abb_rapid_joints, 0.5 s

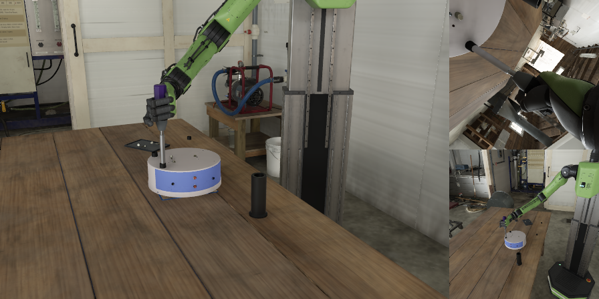R joints 0 41 66 10 -49, 545 -559 247, 68 -72 -14, 71 69 -14, 0, tips 36 65 102, 20 37 69, 5 36 68, -9 32 64. Torso joints 886. Base. Camera 1628 -306 508, -95 -3 -31, -3 100 -1
MoveAbsJ [-0.4,41.3,65.5,10.3,-49.3], vmax, fine, tool0;
g_MoveTo 0.0;
Set_thumb [36.1,65.4,101.5];
Set_index [19.8,36.8,69.5];
Set_middle [5.4,36.5,68.2];
Set_ring [-9.0,32.2,64.5];
Set_torso [886.3];
Set_base [0.0,0.0,0.0];

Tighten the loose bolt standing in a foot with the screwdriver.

MoveAbsJ [-0.6,41.8,66.6,8.5,-48.2], vmax, fine, tool0;
Set_thumb [34.1,70.4,99.5];
Set_index [20.9,45.4,54.9];
Set_middle [5.7,44.1,55.7];
Set_ring [-10.2,42.3,48.6];
Set_torso [882.9];
